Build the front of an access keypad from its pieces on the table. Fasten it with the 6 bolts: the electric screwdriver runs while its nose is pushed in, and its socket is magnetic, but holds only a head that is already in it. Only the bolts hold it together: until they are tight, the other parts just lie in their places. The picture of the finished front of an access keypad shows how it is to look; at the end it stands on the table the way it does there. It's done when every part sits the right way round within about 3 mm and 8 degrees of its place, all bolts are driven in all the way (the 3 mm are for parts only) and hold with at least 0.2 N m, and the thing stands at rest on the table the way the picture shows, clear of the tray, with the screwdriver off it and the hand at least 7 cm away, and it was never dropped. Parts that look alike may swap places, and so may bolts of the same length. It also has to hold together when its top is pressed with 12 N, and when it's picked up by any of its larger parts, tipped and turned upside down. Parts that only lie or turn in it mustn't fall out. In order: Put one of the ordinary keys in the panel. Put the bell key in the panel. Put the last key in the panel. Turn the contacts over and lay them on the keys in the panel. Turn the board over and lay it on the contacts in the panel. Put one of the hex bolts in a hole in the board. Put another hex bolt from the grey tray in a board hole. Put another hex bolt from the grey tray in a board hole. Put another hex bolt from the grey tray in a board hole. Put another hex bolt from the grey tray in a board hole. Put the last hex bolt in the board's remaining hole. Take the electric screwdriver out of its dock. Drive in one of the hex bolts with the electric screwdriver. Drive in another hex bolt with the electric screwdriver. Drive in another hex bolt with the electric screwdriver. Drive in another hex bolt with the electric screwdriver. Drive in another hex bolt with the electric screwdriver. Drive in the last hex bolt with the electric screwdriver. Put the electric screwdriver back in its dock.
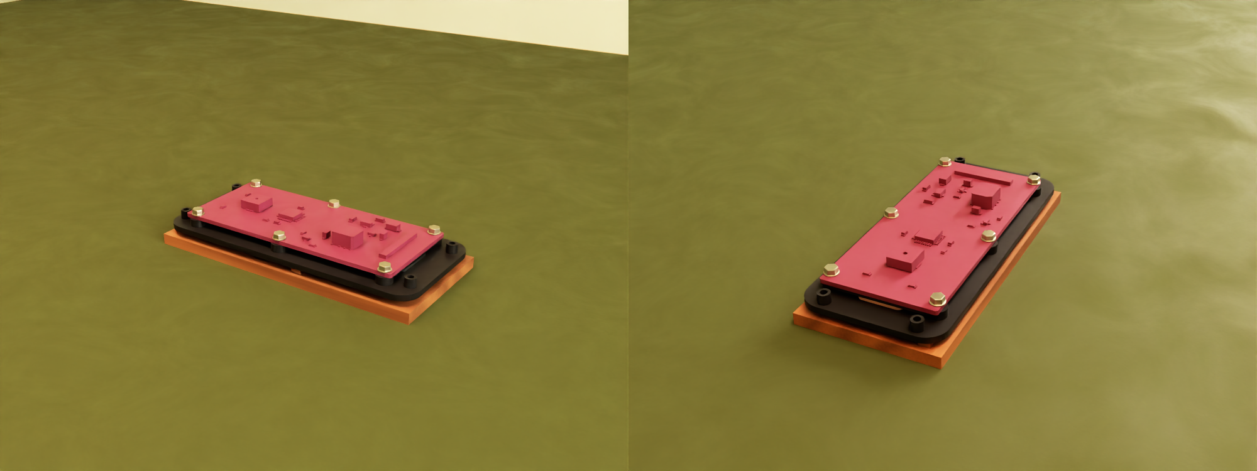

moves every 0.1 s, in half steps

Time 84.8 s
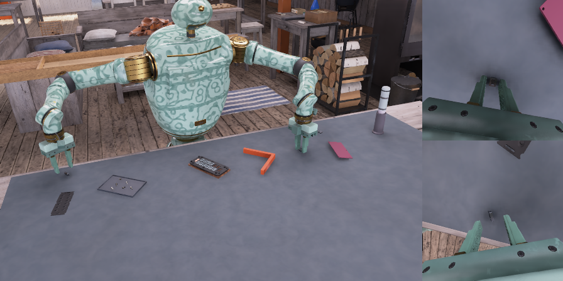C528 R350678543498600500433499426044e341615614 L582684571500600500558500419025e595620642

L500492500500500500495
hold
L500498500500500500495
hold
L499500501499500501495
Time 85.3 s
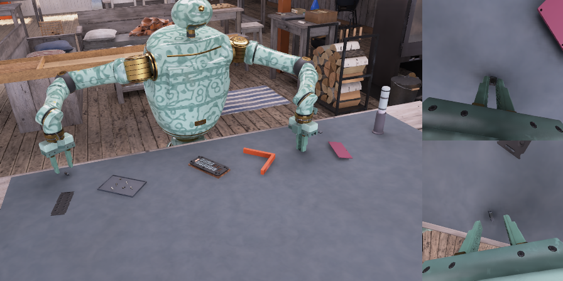C528 R350678543498600500433499426044e341615614 L582683571500600500558500419012e595620642

L499500501
L501498501500500500496
hold
hold
L499500501
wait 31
R500498500 L500496500
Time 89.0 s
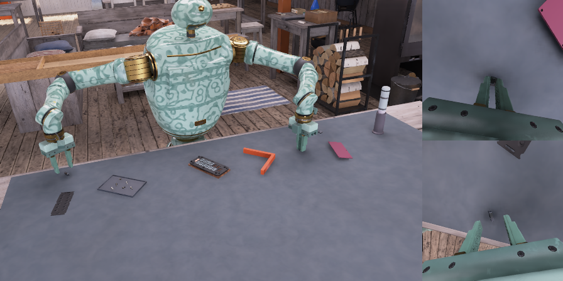C528 R350678543498600500433499426044e341615614 L582683571500600500558500419012e595620643

R503490500500498500500 L499486501
R504484498500494500500 L494476500
R504486498500492500500 L480466495500498500500
R505494497500492500500 L461464487500496500500
R504506498 L432476477500494500500
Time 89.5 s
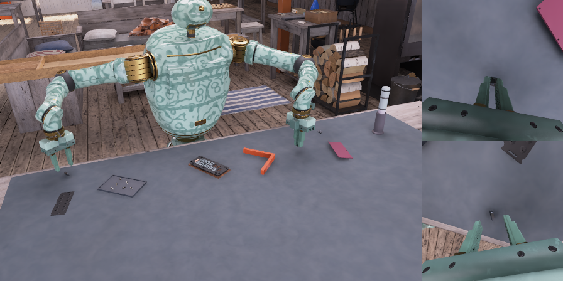C528 R351676542498600499437499423044e341614613 L578676570500600499559500420012e595616641

R503516500500498500500 L412490469500494500500
R500512500 L402496466500492500500
L400494464500492500500
L402496466500492500500
L400498464500492500500
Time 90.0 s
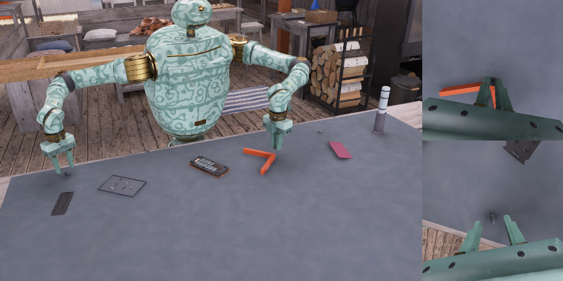C528 R351678542498600500437499422044e341614613 L553675561500600500565500424012e586615625

L400496464499492501500
L400494464499492501500
L402496466499492501500
L402498466500492500500
L399496466499492499500
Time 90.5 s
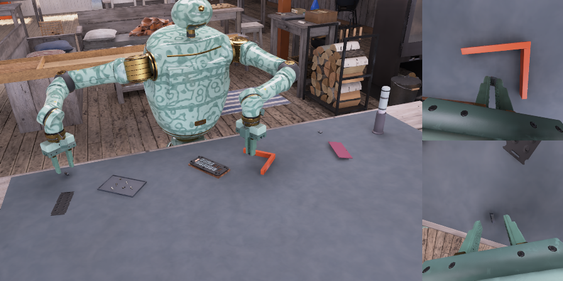C528 R351678542498600500437499422044e341614613 L527674551500600500571500429012e570614609

L400496467497492500500
L402496469499492501500
L403498470499494501500
L419504473497494500500
L438512479
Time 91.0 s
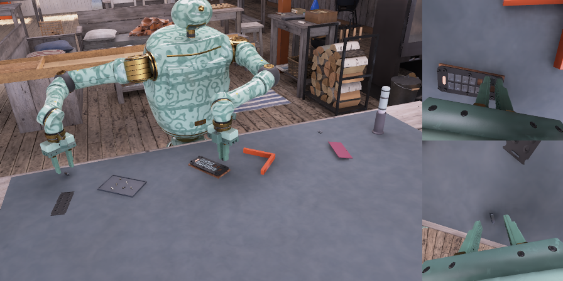C528 R351678542498600500437499422044e341614613 L502674543501600500575499434012e548613598

L467520486
L490522493500498500500
L499514499
hold
L500500500
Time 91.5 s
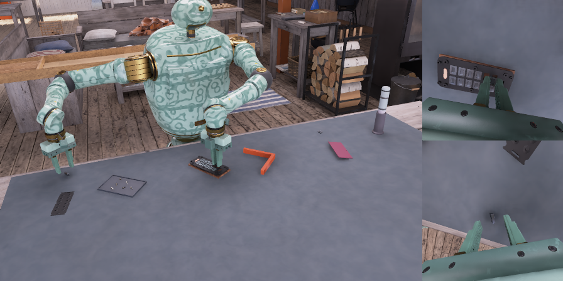C528 R351678542498600500437499422044e341614613 L497678541501600500576499435012e542616596

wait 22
L501500501
L503502500
L504506501
hold
L501502501
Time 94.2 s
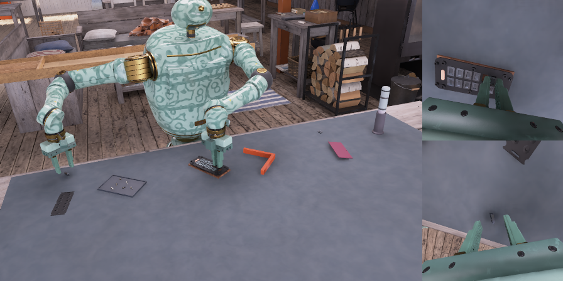C528 R351678542498600500437499422044e341614613 L498679541501600500576499435012e543616597

L500502500
hold
L500502500
hold
L500502503
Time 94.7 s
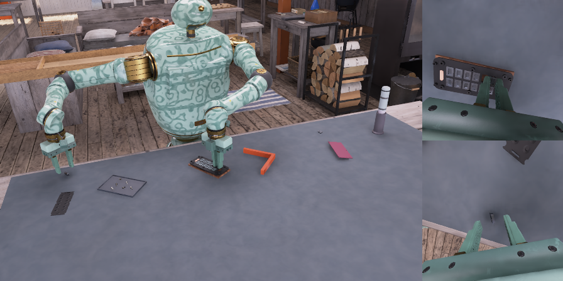C528 R351678542498600500437499422044e341614613 L498680541501600500576499435012e542617597

L500502503
L501504501
L500500500500500500497
hold
hold
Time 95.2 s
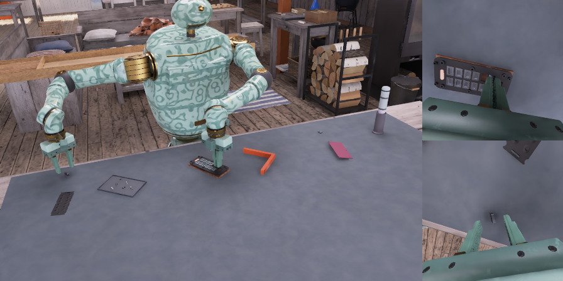C528 R351678542498600499437499422044e341614613 L498679540501600499576499435003e543616597

hold
hold
hold
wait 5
L501500501
L502500504
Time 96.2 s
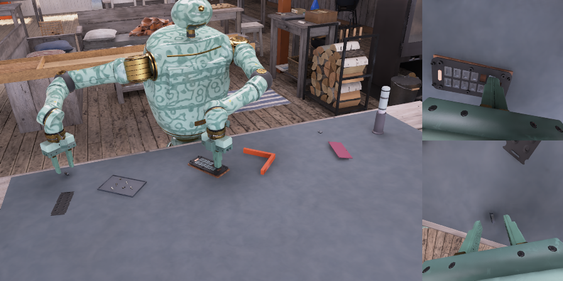C528 R351678542498600500437499422044e341614613 L498680541501600499576499435000e543617597

L502502504
hold
L499502501
hold
L499500499
hold
L500502500
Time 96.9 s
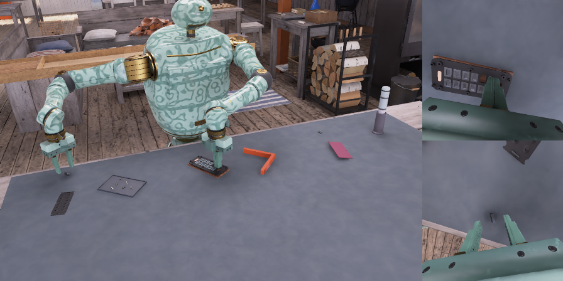C528 R351678542498600500437499422044e341614613 L498680541501600499576499435000e543617597

hold
hold
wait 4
Le497518503
hold
hold
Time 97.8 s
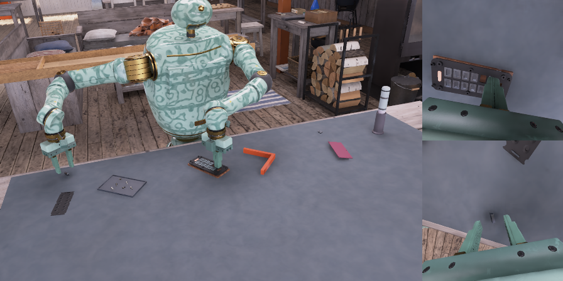C528 R351678542498600500437499422044e341614613 L498680541501600499576499435000e542619597

hold
L499500501500500500518
hold
hold
L501500501
L501498501500500500503
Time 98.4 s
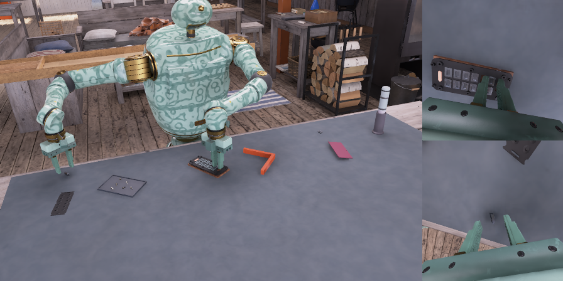C528 R351678542498600500437499422044e341614613 L498680541501600499576499435018e542619597

L501490501
L501480501500500500503
L499474501
L499476501
hold
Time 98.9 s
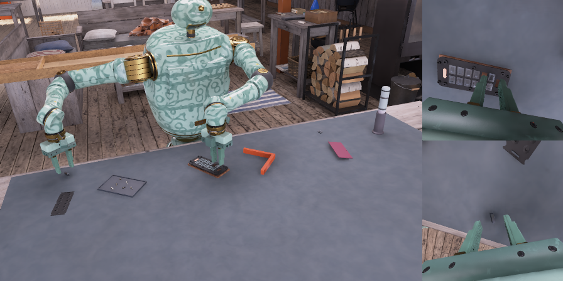C528 R351678542498600500437499422044e341614613 L498676541501600499576499435024e543617597

hold
hold
hold
hold
L500498500
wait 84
R500500500500500500488
R497504497
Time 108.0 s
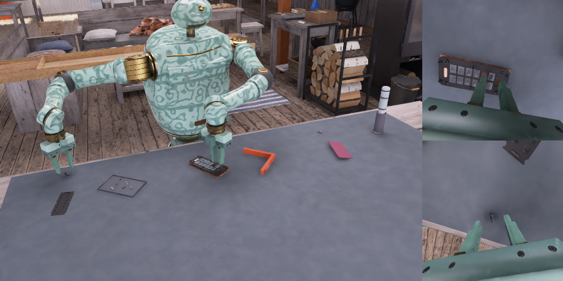C528 R351678542498600500437499422039e341614613 L498675541501600500576499435024e543616597

R495510493500502500500
R495516493
R497518497
R496514499
R496506496
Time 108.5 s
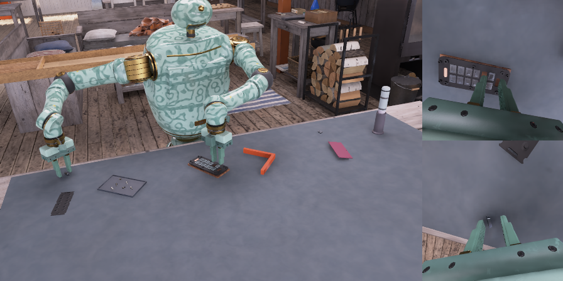C528 R350682541498600500437499423032e341615611 L498675541501600500576499435024e543616597

R493500493
R493498493
R493498493
R495498493
R497496495
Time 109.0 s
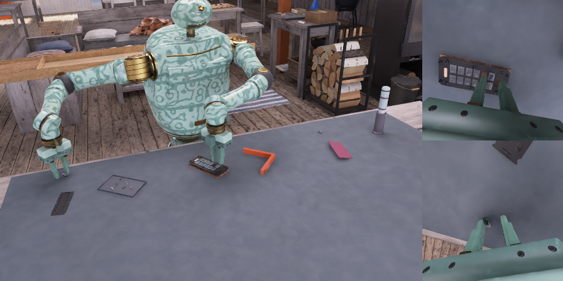C528 R348682539498600500437499423032e341615609 L498675541501600500576499435024e543616597

R500492500
R503488505
R506488511
R508490512e501504514
R511490512
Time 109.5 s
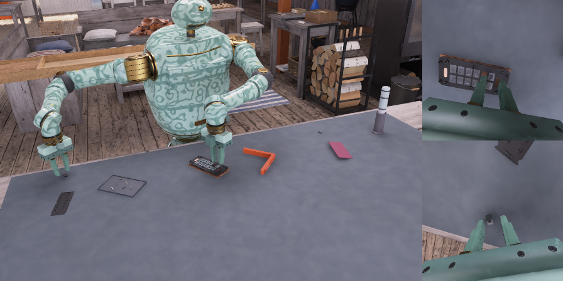C528 R349679540498600499437499423032e341614611 L498675541501600499576499435024e543617597

R507492507
hold
hold
hold
hold
hold
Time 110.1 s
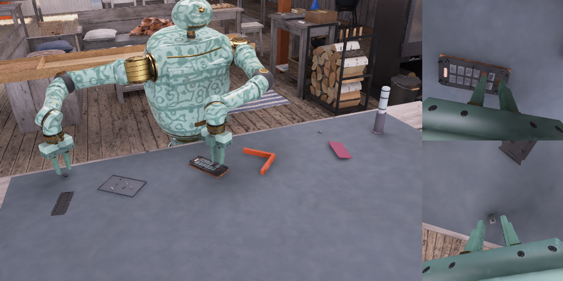C528 R350679541498600500437499423032e341614612 L498675541501600500576499435024e544617596

hold
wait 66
R500498503499500501503
R500500503
R500504500500502500495
R500508500500504500500
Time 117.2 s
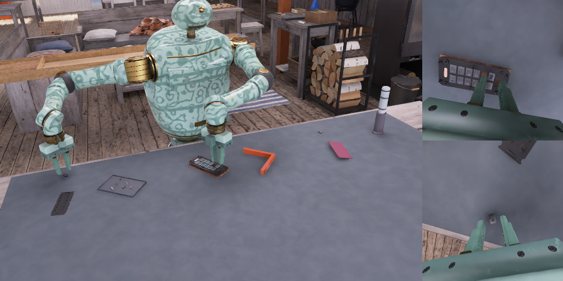C528 R350679541498600499436498423030e341614612 L498675541501600500576499435024e544617596

R500510500500504500494
R500508500
R500506500499504499500
R500508503
R500508503
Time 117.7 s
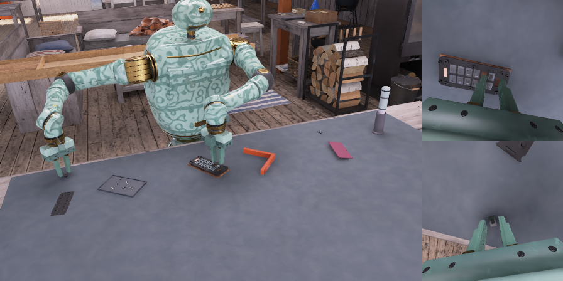C528 R350682541499600499434498425025e341615612 L498675541501600500576499435024e544617596

R501508501
R500508500
R500506500
R500504500
hold
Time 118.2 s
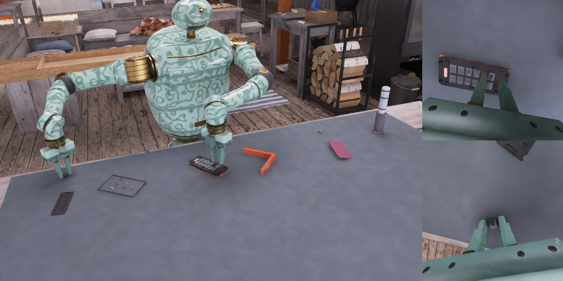C528 R350684541498600499434498425025e341616611 L498675541501600500576499435024e544617596

R501502501
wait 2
R499500501
R499502501
R499504501
R500500500
hold
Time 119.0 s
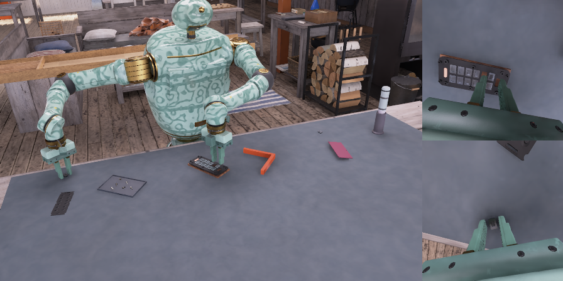C528 R350684541499600499434498425025e342616611 L498675541501600500576499435024e544617596

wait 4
R499498501
R499496501
R500494500500500500495
R500494500
R500496500500500500495
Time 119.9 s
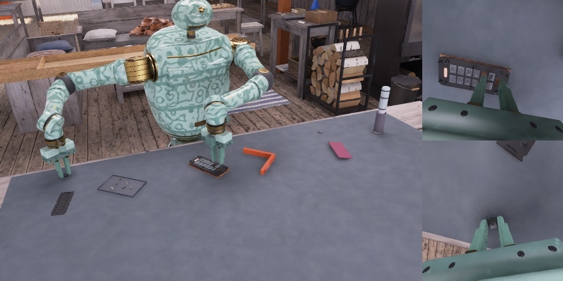C528 R350683541498600499434498425015e341616611 L498675541501600500576499435024e544617596

hold
R499500501500500500495
hold
R500500500500500500496
hold
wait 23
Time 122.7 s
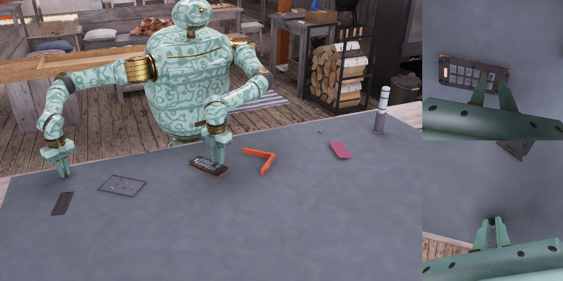C528 R350683541498600499434498425012e341616611 L498675541501600500576499435024e544617596

Re499488499
Re497470495
Re495458490
Re497456489
Re499456486
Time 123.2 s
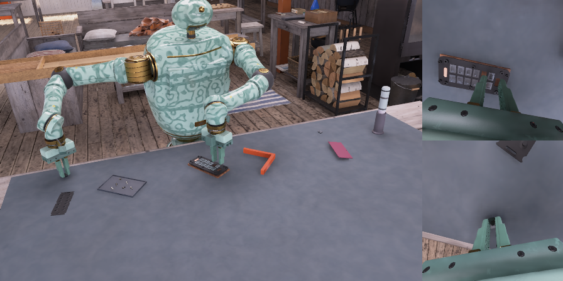C528 R350683541499600499434498425012e341608609 L498675541501600499576499435024e544617596

hold
hold
hold
hold
hold
hold
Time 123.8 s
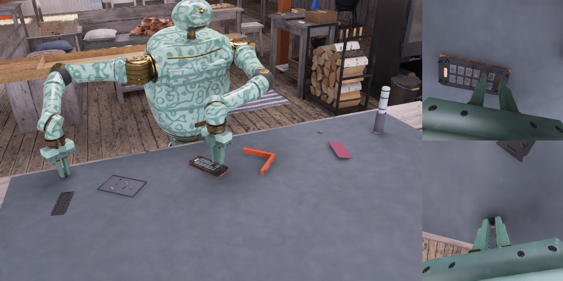C528 R350683541499600499434498425012e341605608 L498675541501600500576499435024e544617596

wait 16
R499492501 L504498504500498500500
R497482503 L515498511500494500500
R511472502500504500500 L534498522500488500505
R531466501501510501500 L557500535500480500500
R558470498501518501500 L575500545500474500500
